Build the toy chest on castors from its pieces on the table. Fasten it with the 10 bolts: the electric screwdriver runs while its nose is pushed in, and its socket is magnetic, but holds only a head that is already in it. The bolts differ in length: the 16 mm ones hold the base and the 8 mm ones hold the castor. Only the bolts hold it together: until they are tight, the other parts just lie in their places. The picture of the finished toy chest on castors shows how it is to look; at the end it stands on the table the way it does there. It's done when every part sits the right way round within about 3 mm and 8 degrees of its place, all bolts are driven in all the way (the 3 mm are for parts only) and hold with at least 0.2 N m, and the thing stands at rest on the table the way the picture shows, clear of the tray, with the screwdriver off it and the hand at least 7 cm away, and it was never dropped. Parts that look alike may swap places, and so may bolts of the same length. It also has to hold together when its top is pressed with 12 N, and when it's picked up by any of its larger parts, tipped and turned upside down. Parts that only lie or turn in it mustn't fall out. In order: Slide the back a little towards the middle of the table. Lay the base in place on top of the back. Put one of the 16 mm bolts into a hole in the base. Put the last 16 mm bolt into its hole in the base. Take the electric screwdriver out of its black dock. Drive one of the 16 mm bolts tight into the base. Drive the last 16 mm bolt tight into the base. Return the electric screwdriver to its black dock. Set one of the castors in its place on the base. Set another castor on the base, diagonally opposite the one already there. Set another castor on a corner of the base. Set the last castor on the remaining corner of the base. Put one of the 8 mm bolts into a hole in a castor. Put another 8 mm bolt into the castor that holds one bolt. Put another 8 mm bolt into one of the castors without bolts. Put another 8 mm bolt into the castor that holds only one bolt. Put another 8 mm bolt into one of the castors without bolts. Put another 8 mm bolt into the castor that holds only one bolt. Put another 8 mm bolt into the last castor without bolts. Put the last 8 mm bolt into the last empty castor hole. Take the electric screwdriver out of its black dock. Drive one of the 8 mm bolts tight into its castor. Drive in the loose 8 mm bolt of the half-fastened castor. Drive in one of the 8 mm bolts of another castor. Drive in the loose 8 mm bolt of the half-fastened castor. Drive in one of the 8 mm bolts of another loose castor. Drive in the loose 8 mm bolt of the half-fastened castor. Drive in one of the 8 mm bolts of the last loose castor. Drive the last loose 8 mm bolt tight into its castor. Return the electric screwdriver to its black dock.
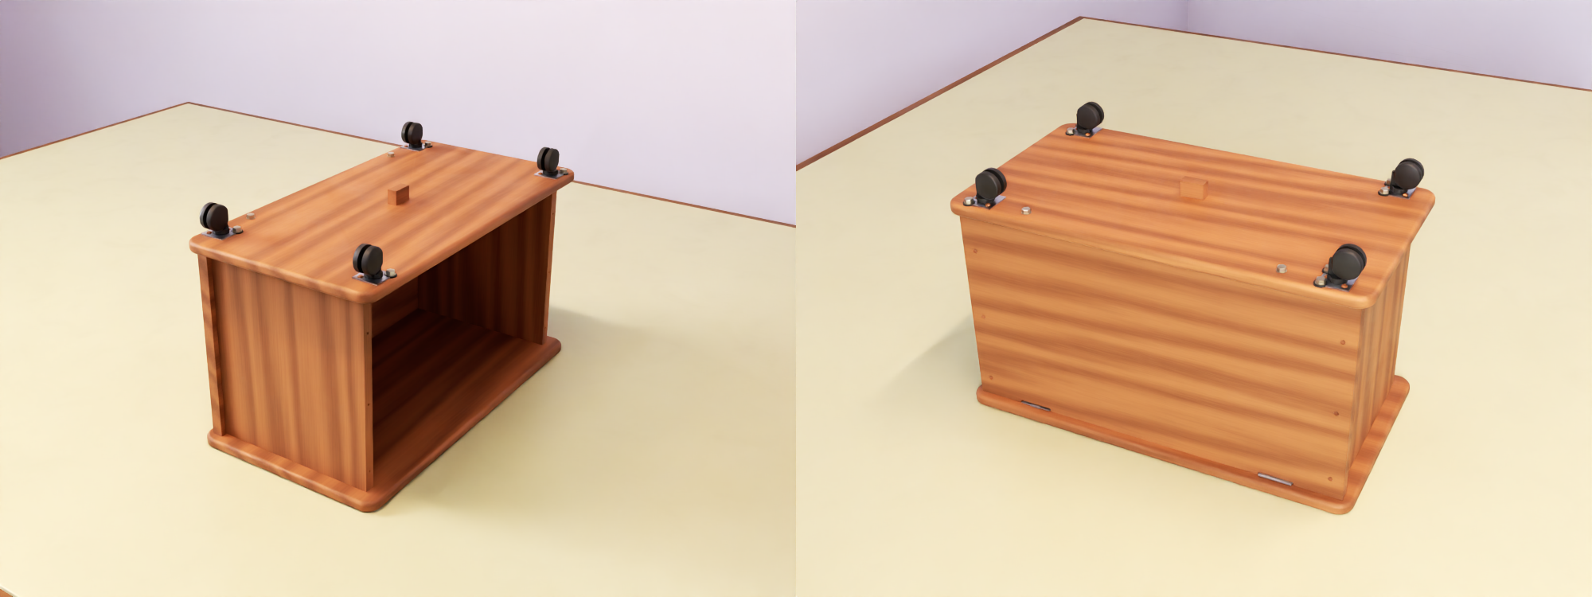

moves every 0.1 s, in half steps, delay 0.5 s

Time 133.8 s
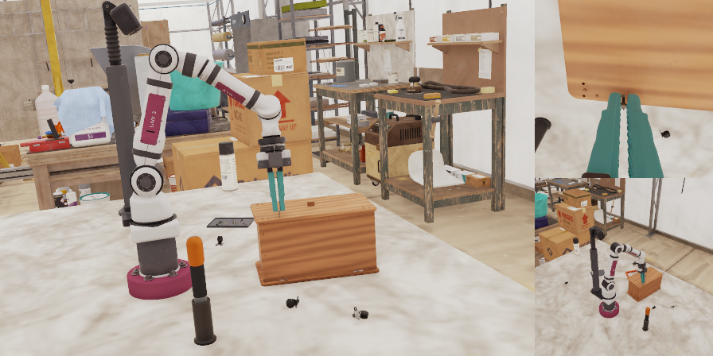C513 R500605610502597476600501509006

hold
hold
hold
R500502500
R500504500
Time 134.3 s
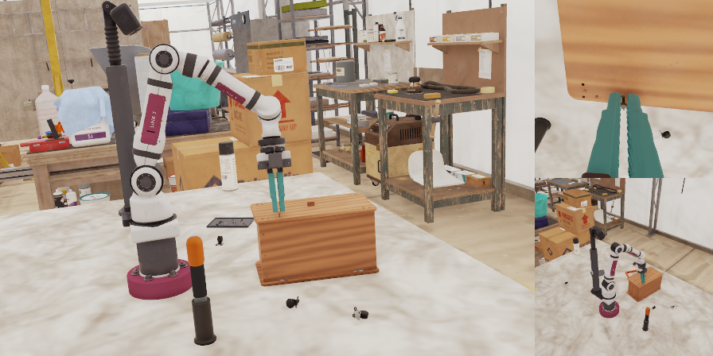C513 R500606610502597476600501509006

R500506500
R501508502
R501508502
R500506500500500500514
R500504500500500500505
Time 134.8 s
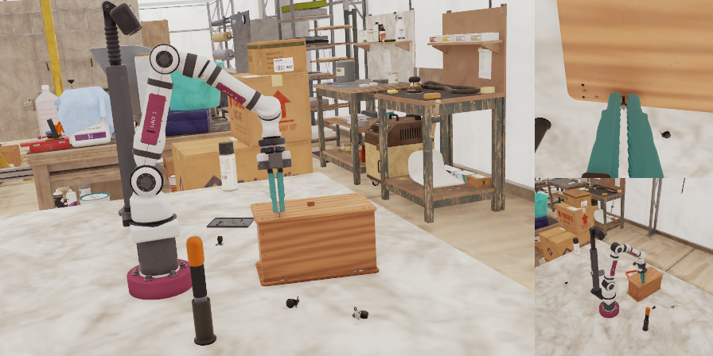C513 R500606610502597476600501509006

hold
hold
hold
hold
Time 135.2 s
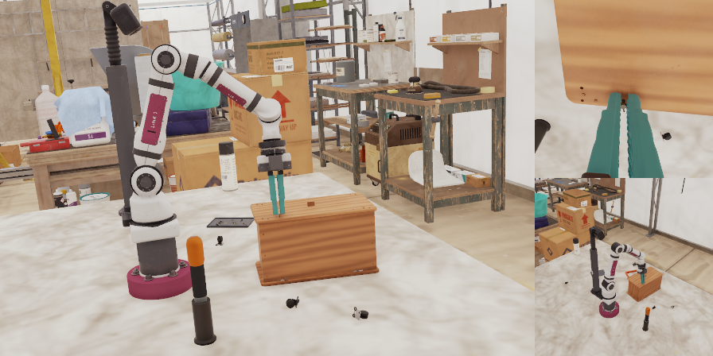C513 R500608610501597476600501509006

hold
hold
hold
hold
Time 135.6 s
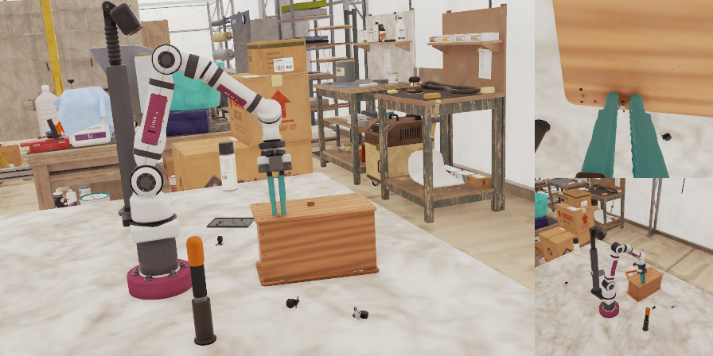C513 R500608610501597476600501509011

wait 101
R500498500
R501494502
R501488502
R499480503
R499472506500498500500
R498466508500496500500
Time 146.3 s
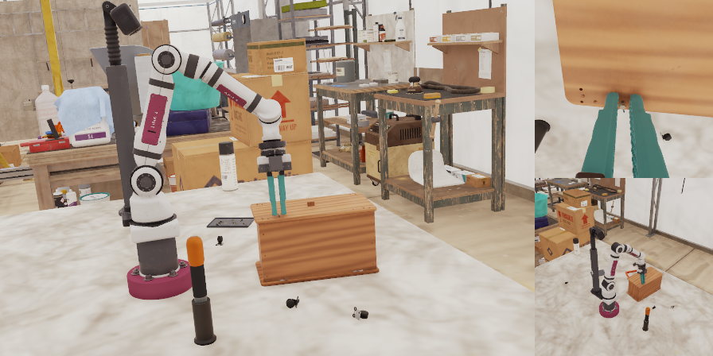C513 R500608610501597476600501509011

R495466518501488502500
R491468530502478503504
R489476544502466506500
R488484554501454509503
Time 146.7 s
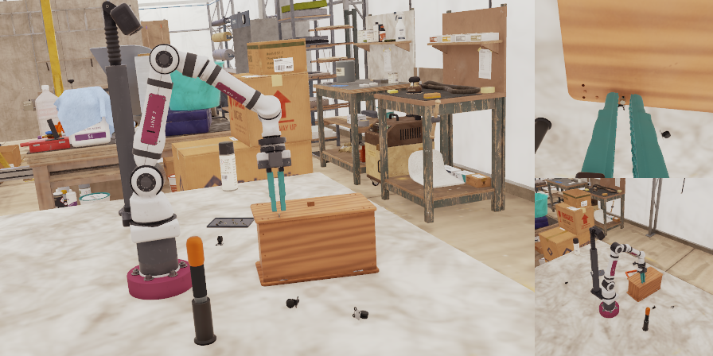C513 R499605611501597476600501509011

R486492565501446509500
R484498573504438509500
R483502579504434509500
R484504581502434511500
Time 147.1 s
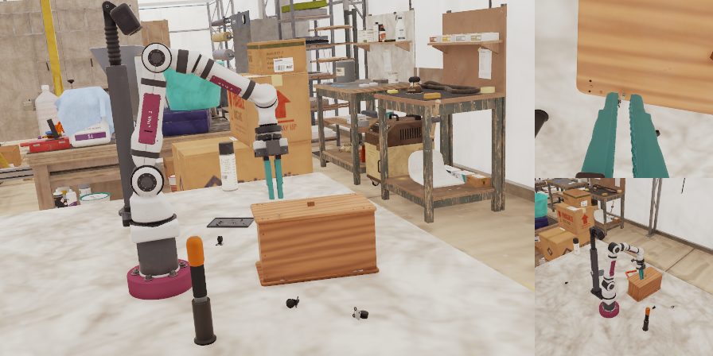C513 R498598615503597477598502521014

R483504582502434511505
R482504580502434511503
R483508579504434509500
R483512579504432509500
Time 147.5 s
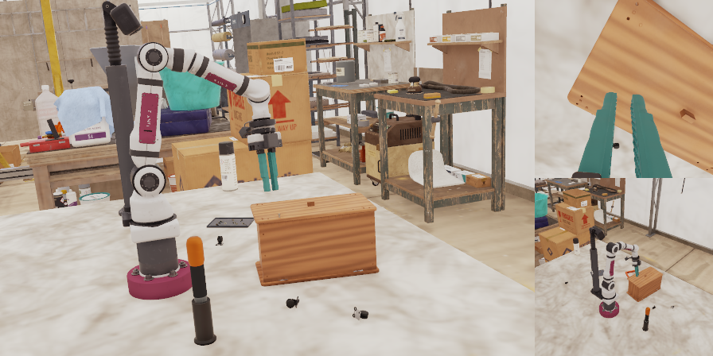C513 R495596629506598479582507557014

R482514580502432511500
R480514581501432509500
R480518581503434508500
R480520581503432508503
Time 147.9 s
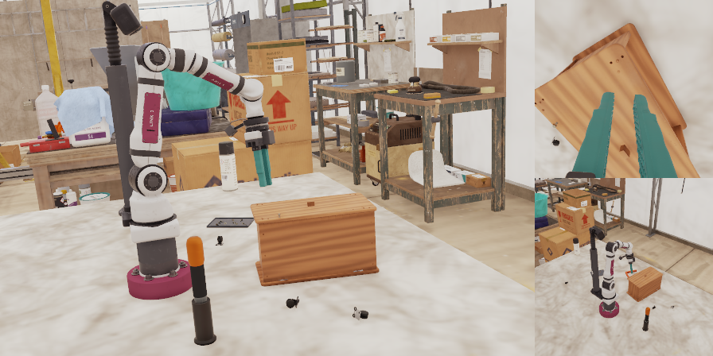C513 R492597646508598482546512588019

R479522579503432508500
R479522577501434509500
R482522577503434508500
R482526580503432508500
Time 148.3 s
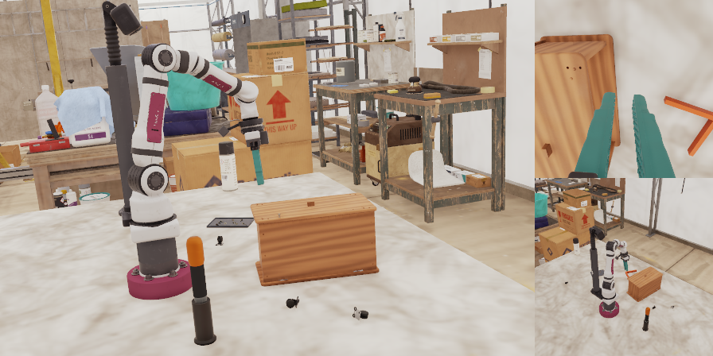C513 R488600663510599486499514599017

R482532580502432506500
R482536580502432506505
R480540581502432506500
R481544583502432506500
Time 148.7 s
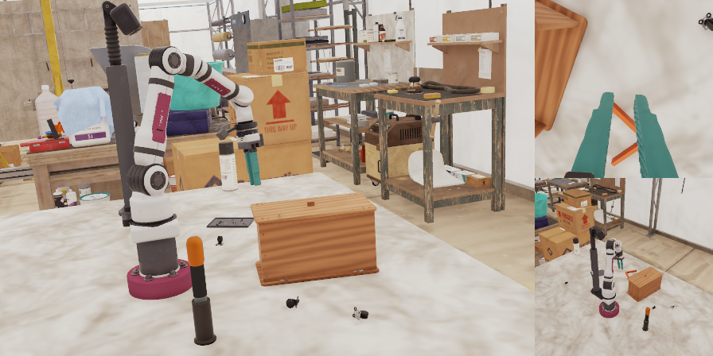C513 R483604679509599490453513588020

R480548581503434505497
R480550578503434505500
R480554578503432505500
R480560578503432505500
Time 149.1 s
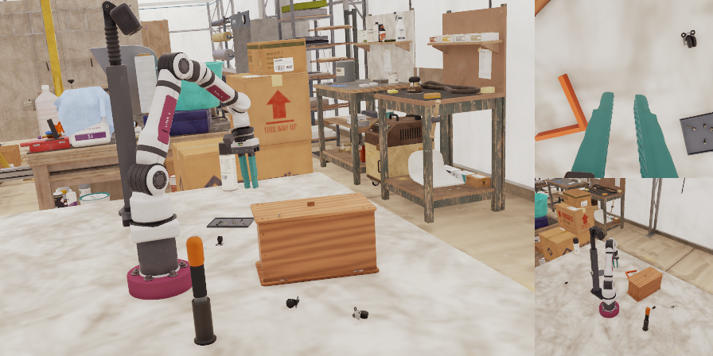C513 R479611695508600494417510556025

R482566580503432505500
R482570580503432505500
R483572574503436505500
R484570566505444504500
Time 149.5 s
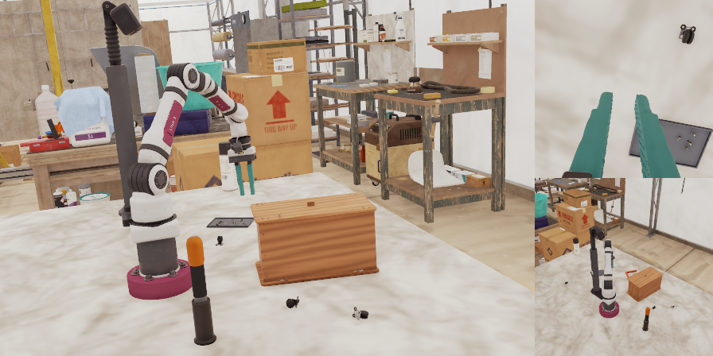C513 R475620711506600497401506512022

R488564554504454502500
R489554541504464502500
R492538527503476501500
R496526515503488501500
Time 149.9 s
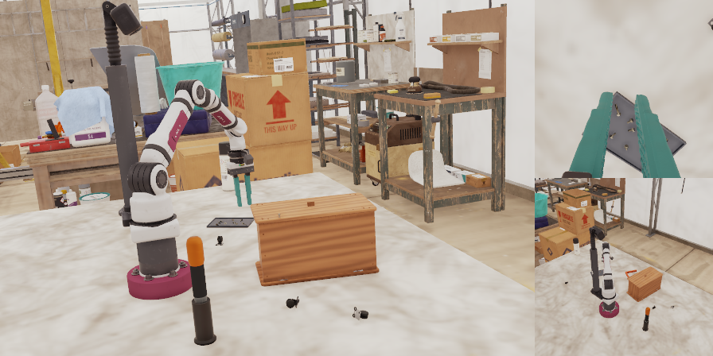C513 R471634727503600499407502464022

R500514507
hold
R501502502
hold
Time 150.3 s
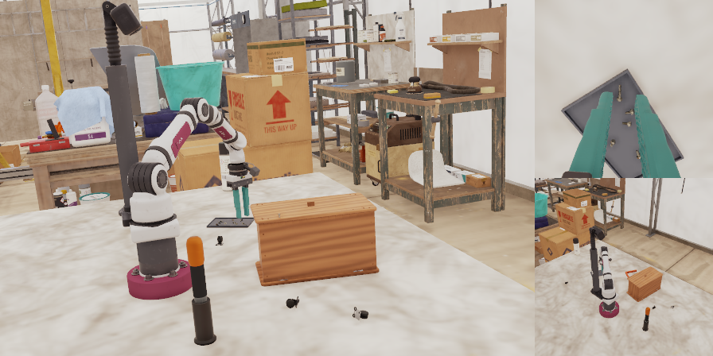C513 R468646737500600500422500438022

R500500500500498500500
hold
hold
hold
hold
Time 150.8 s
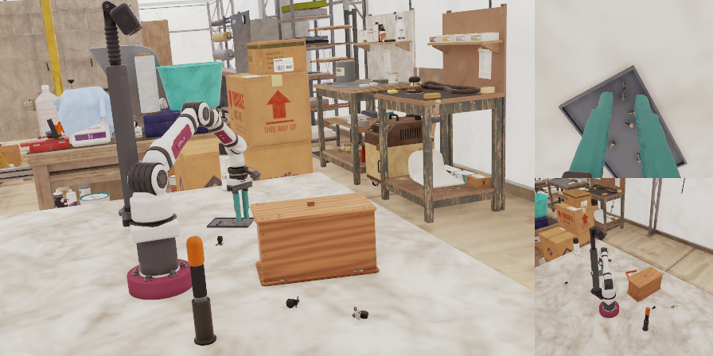C513 R468648738500600501424501435022

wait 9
R500500500500500500503
hold
R501502502500500500494
R501504502
R498508501500500500487
R498510501
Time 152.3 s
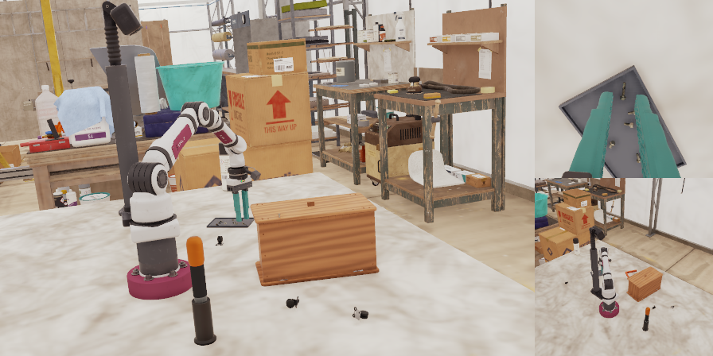C513 R468648738500600501424501435022

R498512501
R498512501
R498512501
R500508500
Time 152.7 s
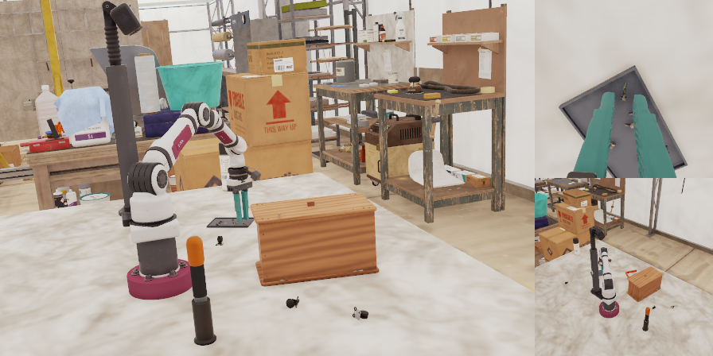C513 R468649739500600501424501435012

R500506500500502500503
R500506500
hold
R500504500500498500485
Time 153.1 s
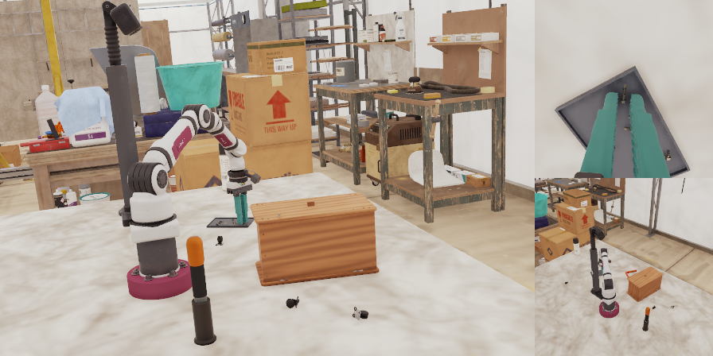C513 R467651739500600501424501435012

hold
R500504500500500500500
hold
hold
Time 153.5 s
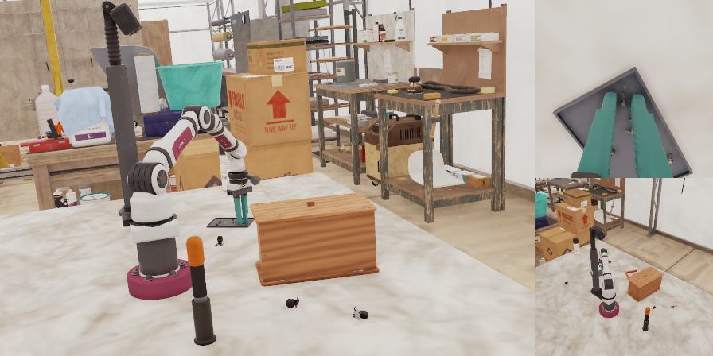C513 R467652739500600501424501435015

hold
hold
hold
hold
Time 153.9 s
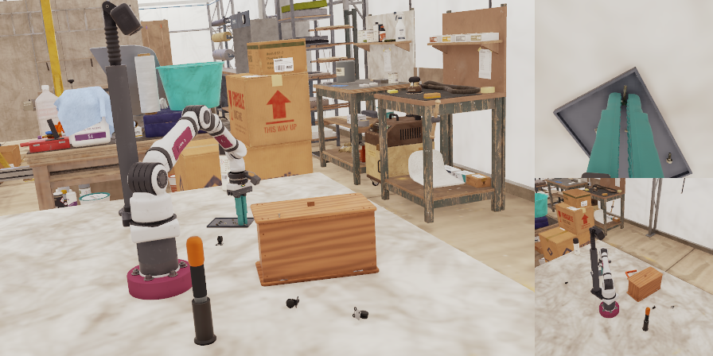C513 R467652739500600501424501435006

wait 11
R500502500
R500498500
R501492497
R503482493
R510474486500496500500
R520466477500494500500
R530464463500492500500
R539466447500488500500
R547472434497486499500
R555480424497484499500
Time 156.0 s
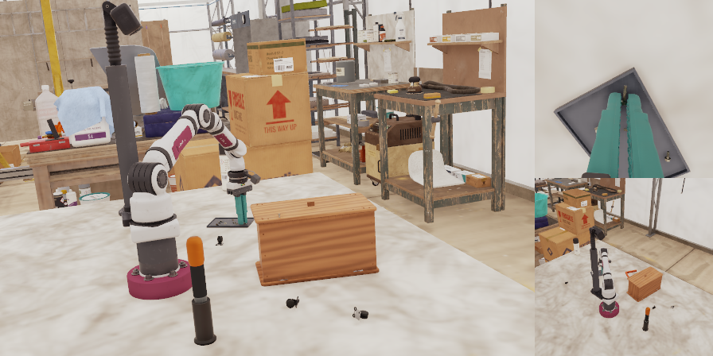C513 R467651738500600501424501435006

R559490419497482499500
R561500418497482499500
R560510421497484499500
R558520425497484499500
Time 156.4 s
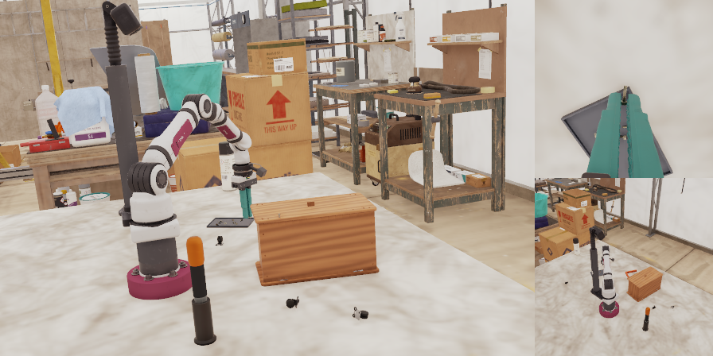C513 R472644733500600502427502431006

R551528432499486498500
R541532443499488498500
R530532458499490498500
R519532475
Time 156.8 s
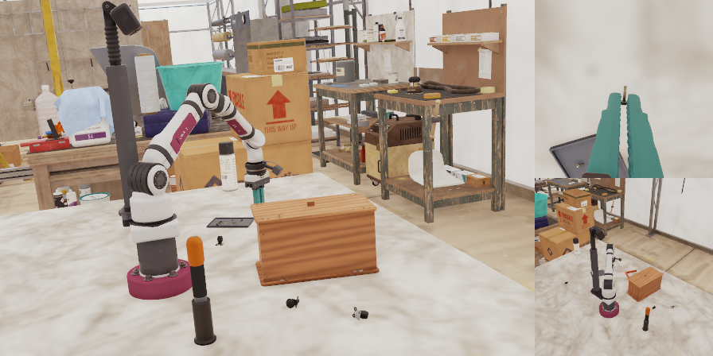C513 R483641717500600502436501423006

R510528486
R504520495
R502512499
R500506500
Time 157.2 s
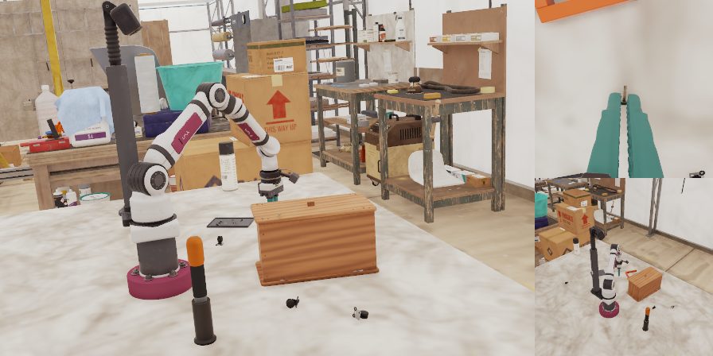C513 R495645702500600502444501417006

R500504500500498500514
R500502500500498500507
R500500500500500500500
hold
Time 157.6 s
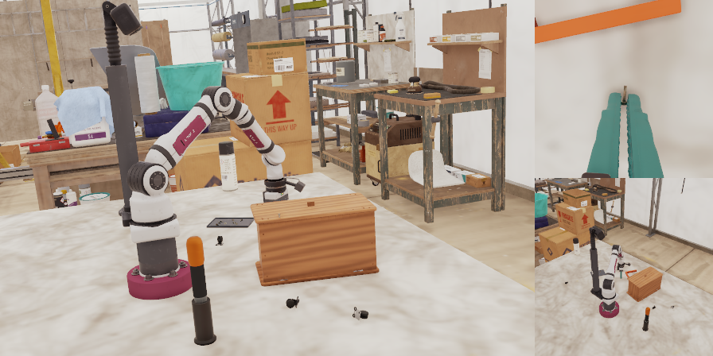C513 R498652697500600501447501415006

hold
hold
hold
hold
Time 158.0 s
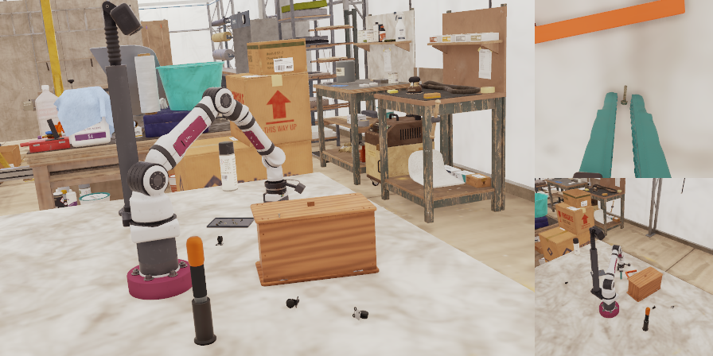C513 R498653697500600501448501415015

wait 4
R500500500500500500505
R500498500
R500496500
R502490499497500495500
R502484499493500490500
R500478500488500482500
R500474500485500474503
R500472500478500464500
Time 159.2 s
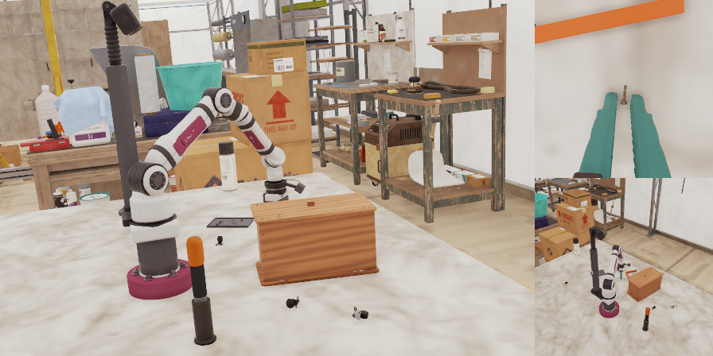C513 R498653697500600501448501415013

R500474500473500456500
R502478499468500449500
R503484501468500445500
R503494501466500443500
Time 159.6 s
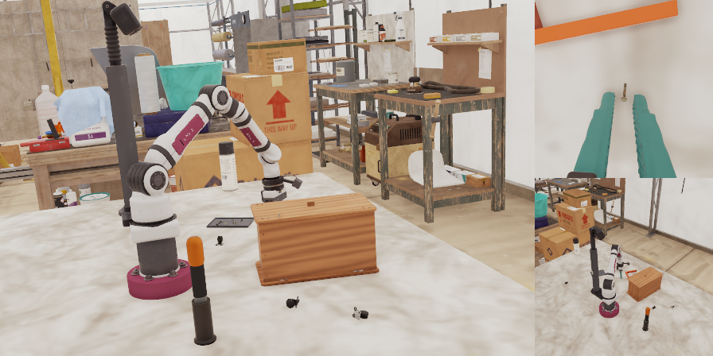C513 R498650697507600496448501415018

R501502502467500440504
R499510503468500445500
R499518503471500450500
R498522501475500459500
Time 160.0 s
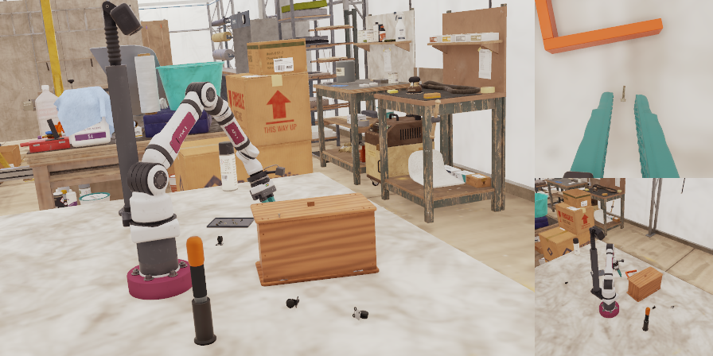C513 R499644697536591480448501414021

R497524499482498469497
R497520499489498481500
R500514500495500489500
R500508500
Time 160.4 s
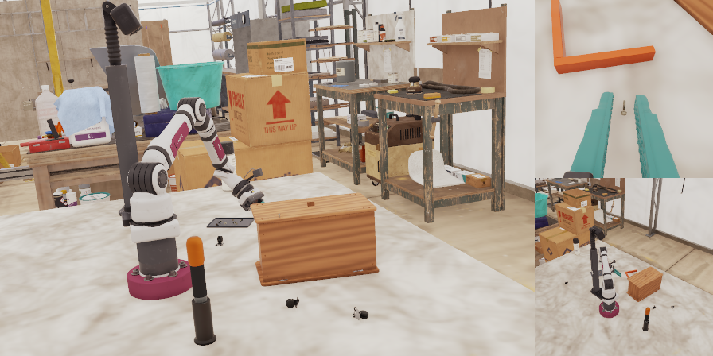C513 R500644697567563462449502414022

hold
hold
hold
hold
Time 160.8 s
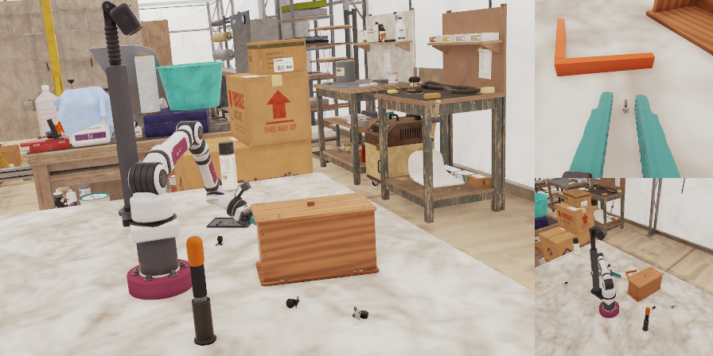C513 R500647698579542455450502413022

hold
hold
hold
hold
hold
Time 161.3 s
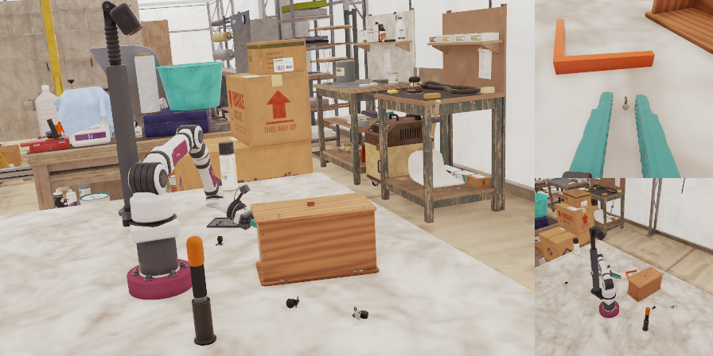C513 R500649697580539454450503414022

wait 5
R500500500500500500496
hold
R502500499500500500492
R502502496
R504502495
R504504495
R504506495
R502506496
R502506496500500500503
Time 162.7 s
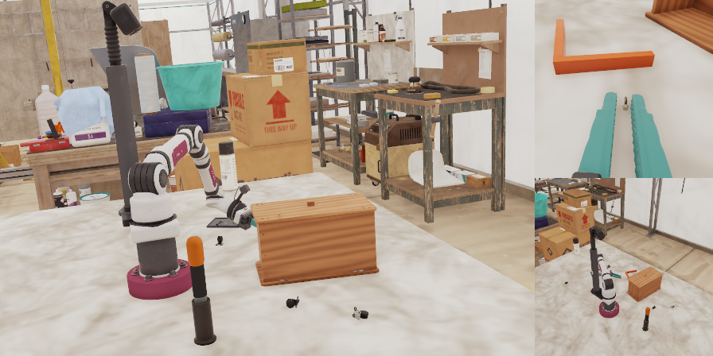C513 R500649697580539454450503414014

hold
R501502497
R500502500500500500495
hold
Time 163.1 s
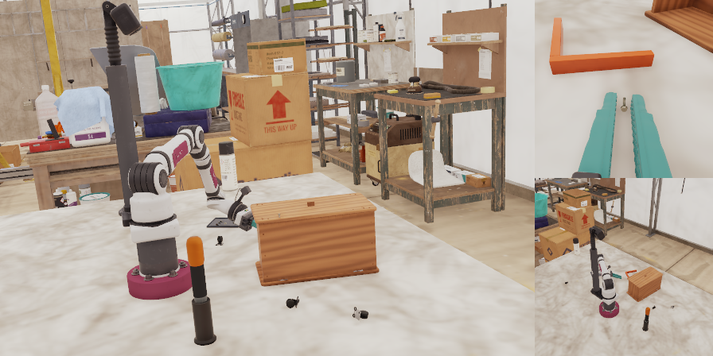C513 R500650696580539454450503414014

hold
hold
hold
hold
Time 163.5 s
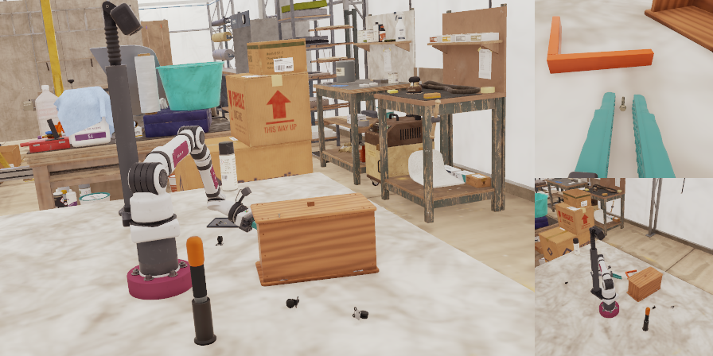C513 R501650696580539455450503414017

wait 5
R500502500500500500497
hold
hold
hold
R500502500500498500492
hold
hold
